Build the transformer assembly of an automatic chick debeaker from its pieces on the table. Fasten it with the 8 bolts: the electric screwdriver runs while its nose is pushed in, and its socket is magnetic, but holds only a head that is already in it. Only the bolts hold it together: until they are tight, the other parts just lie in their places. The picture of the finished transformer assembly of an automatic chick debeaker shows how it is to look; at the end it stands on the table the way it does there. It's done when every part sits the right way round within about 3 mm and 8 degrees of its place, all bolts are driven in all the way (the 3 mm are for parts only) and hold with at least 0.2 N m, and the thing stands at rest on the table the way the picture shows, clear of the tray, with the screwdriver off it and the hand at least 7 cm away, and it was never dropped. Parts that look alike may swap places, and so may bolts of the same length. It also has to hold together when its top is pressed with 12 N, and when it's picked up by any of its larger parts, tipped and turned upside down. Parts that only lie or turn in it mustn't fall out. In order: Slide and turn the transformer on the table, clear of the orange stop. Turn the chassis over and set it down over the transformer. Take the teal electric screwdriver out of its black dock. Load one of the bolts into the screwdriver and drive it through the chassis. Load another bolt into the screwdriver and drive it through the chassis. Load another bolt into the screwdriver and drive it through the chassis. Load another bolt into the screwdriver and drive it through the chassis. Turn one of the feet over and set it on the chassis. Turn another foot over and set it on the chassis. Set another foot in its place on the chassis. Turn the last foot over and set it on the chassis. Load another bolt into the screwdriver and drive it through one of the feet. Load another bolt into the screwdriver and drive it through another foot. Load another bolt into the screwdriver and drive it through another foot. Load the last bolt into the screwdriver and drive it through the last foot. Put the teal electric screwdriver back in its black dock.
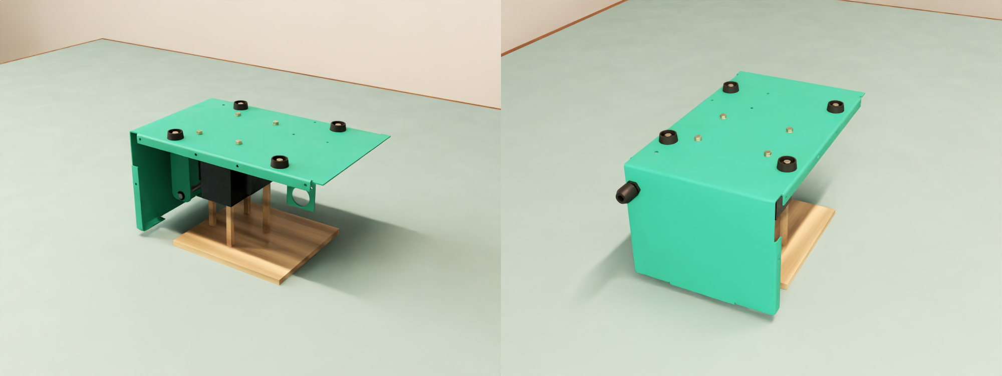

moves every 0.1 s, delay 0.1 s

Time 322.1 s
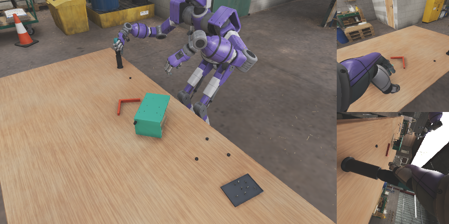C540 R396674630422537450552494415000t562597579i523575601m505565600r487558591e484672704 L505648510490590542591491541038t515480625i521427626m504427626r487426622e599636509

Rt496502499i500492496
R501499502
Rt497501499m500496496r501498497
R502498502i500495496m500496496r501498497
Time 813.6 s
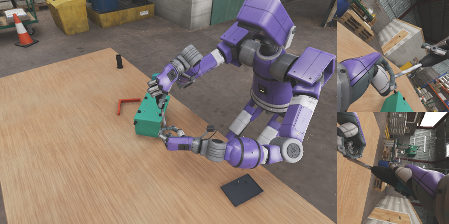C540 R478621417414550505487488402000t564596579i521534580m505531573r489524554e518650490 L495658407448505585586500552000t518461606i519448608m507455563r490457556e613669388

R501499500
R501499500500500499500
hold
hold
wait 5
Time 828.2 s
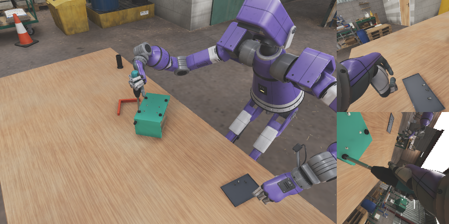C540 R453641451431535437569509429000t564596579i521534580m505531573r489524554e518658534 L578678348485594531589500545001t517465607i518441608m507457574r490460566e677633372

R500500499
R500501499
hold
hold
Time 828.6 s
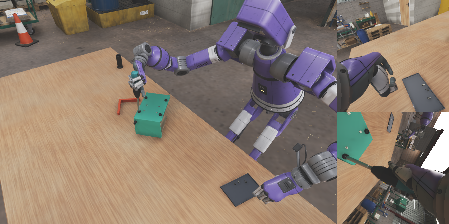C540 R453641451431535437569509429000t565596579i521534580m505531573r489524554e518658534 L578678348485594531589500545001t517465607i518441608m507457574r490460566e677633372

hold
R501500500
R501501500
R501501500
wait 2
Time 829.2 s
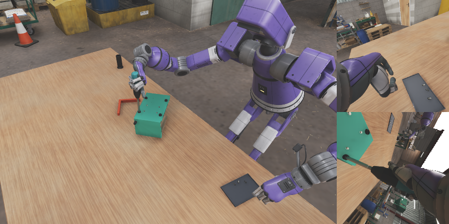C540 R453642451430535437569509429000t565596579i521534580m505531573r489524554e518658534 L578678348485594531589500545001t517465607i518441608m507457574r490460566e677633372

hold
hold
hold
hold
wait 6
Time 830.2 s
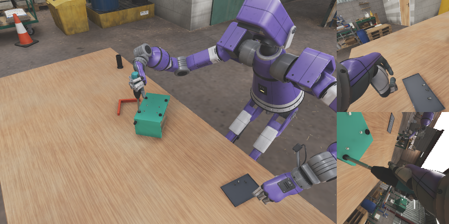C540 R453642451430535437569509429000t565596579i521534580m505531573r489524554e518658534 L578678348485594531589500545001t517465607i518441608m507457574r490460566e677633372

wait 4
R500500500
R500501500
R500501499
R499502499
R498502500m500500493
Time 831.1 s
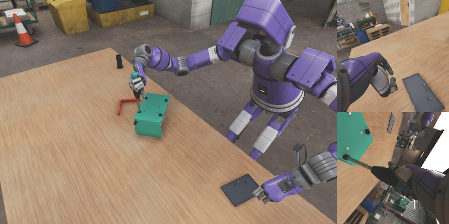C540 R453642451431535437569509429000t564596579i521534580m505530573r489524554e518658534 L579678349485594531589500545001t517465607i518441608m507457574r490460566e677633372

R498502501
hold
R499501501
hold
hold
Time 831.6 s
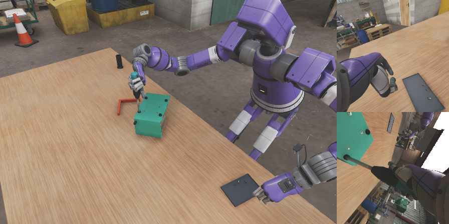C540 R452643451431536437569509429000t564596579i521534580m505530573r489524554e518658534 L579678348485594531589500545001t517465607i518441608m507457574r490460566e677633372

R501501498
R502501497
R502501497
hold
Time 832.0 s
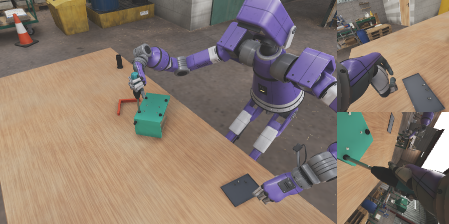C540 R453643451431536437569510429000t564596579i521534580m505530573r489524554e518658534 L579678349485594531589500545001t517465607i518441608m507457574r490460566e677633372

hold
R500501500
R500501502
R500501503i500499493
R500501503
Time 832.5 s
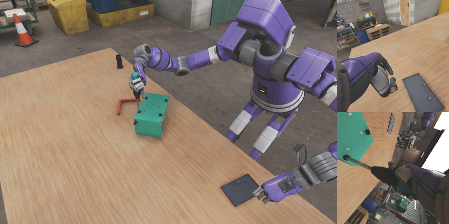C540 R453643451431535437569510429000t564596579i521534580m505530573r489524554e518658534 L579678348485594531589500545001t517465607i518441608m507457574r490460566e677633372

R500500502
hold
R500500500
R499500499
R499500498
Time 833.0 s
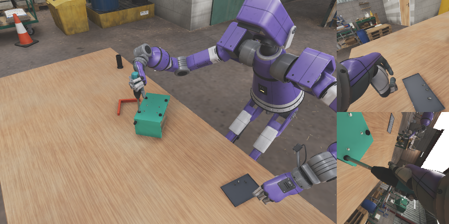C540 R453643451431535437569509429000t564596579i521533580m505530573r489524554e518658534 L579678348485594531589500545001t517465607i518441608m507457574r490460566e677633372

hold
hold
hold
hold
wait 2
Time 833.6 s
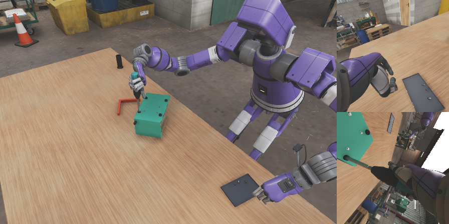C540 R453643451431536437569509429000t564596579i521533580m505530573r489524554e518658534 L579678348485594531589500545001t517465607i518441608m507457574r490460566e677633372

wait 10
R499501499
R498501499
R497501499
hold
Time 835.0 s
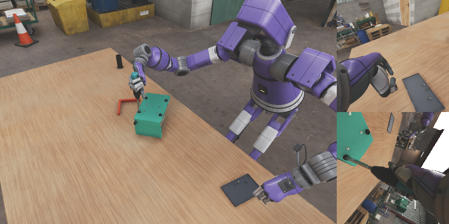C540 R453643451431536437569509429000t564596579i521533580m505530573r489524554e518658534 L579678349485594531589500545001t517465607i518441608m507457574r490460566e677633372

R499501499
hold
R501501500
R502501501
R502501501
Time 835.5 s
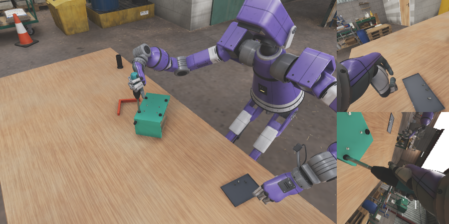C540 R453643451431536437569509429000t564596579i521533580m505530573r489524554e518658533 L579678348485594531589500545001t517465607i518441608m507457574r490460566e677633372

hold
hold
hold
R498501500
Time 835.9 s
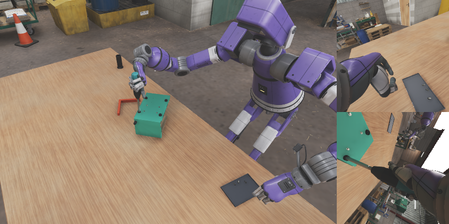C540 R453643451431535437569509429000t564596579i521533580m505530573r489524554e518658534 L579678348485594531589500545001t517465607i518441608m507457574r490460566e677633372

R497501500
R497501501
hold
hold
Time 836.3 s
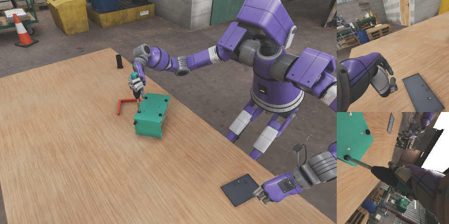C540 R452643451431536437569509429000t564596579i521533580m505530573r489524554e518658534 L579678348485594531589500545001t517465607i518441608m507457574r490460566e677633372

hold
R500501499
R501501498
hold
hold
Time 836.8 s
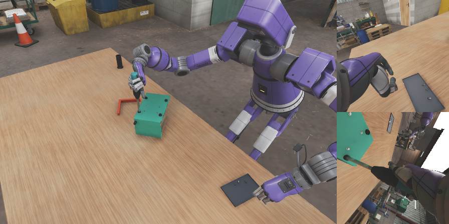C540 R453643451431536437569509428000t564596579i521533580m505530573r489524554e518658534 L579678349485594531589500545001t517465607i518441608m507457574r490460566e677633372

hold
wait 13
R500501499
R500502499
R500503499
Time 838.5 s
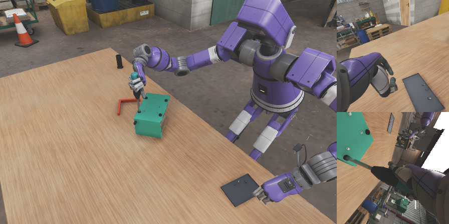C540 R453643451431536437569509429000t564596579i521533580m505530573r489524554e518658534 L579678349485594531589500545001t517465607i518441608m507457574r490460566e677633372

R500503499
R500503499
hold
R499503499
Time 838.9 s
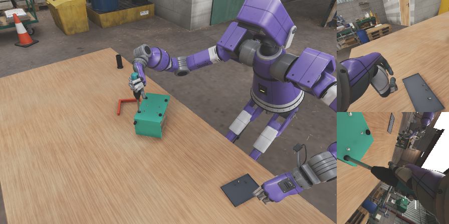C540 R453643451431536437569509429000t564596579i521533580m505530573r489524554e518658534 L579678349485594531589500545001t517465607i518441608m507457574r490460566e677633372

hold
R500503499
hold
hold
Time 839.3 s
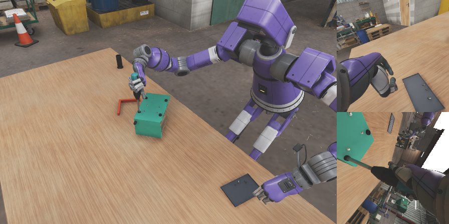C540 R453644451431536437569509429000t564596579i521533580m505530573r489524554e518658534 L579678349485594531589500545001t517465607i518441608m507457574r490460566e677633372

R499503500
hold
hold
Ri501499493
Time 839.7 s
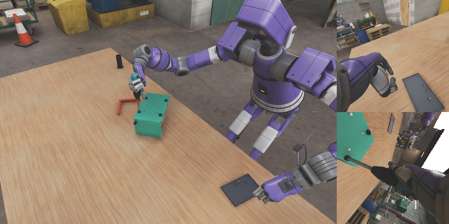C540 R453644451431536437569509429000t564596579i521533580m505530573r489524554e518658534 L579678349485594531589500545001t517465607i518441608m507457574r490460566e677633372

hold
hold
hold
hold
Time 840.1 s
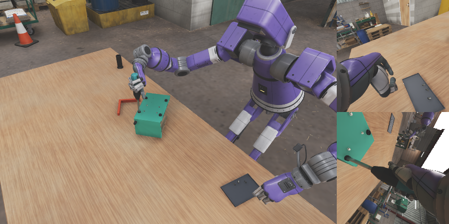C540 R453644451431536437569509429000t564596579i521533580m505530573r489524554e518658534 L579678349485594531589500545001t517465607i518441608m507457574r490460566e677633372

hold
hold
hold
hold
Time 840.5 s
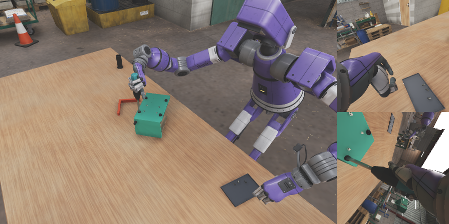C540 R453644451431536437569509429000t564596579i521533580m505530573r489524554e518658534 L579678349485594531589500545001t517465607i518441608m507457574r490460566e677633372

hold
hold
hold
hold
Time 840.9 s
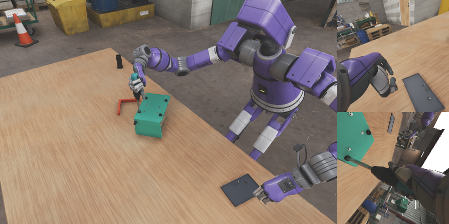C540 R453644451431536437569509429000t564596579i521533580m505530573r489524554e518658534 L579678349485594531589500545001t517465607i518441608m507457574r490460566e677633372

hold
hold
hold
R500503499
R500504499
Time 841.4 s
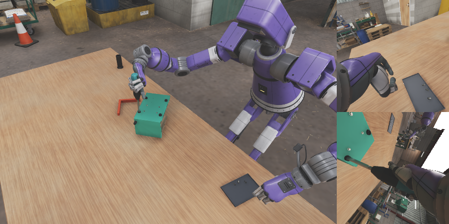C540 R453644451431536437569509429000t564596579i521533580m505530573r489524554e518658534 L579678348485594531589500545001t517465607i518441608m507457574r490460566e677633372

hold
R499504500
hold
hold
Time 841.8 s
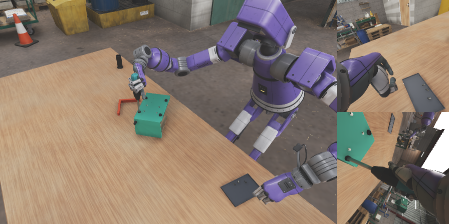C540 R453644451431536437569509429000t564596579i521533580m505530573r489524554e518659534 L579678349485594531589500545001t517465607i518441608m507457574r490460566e677633372

hold
hold
Ri500499492
Rm501501493
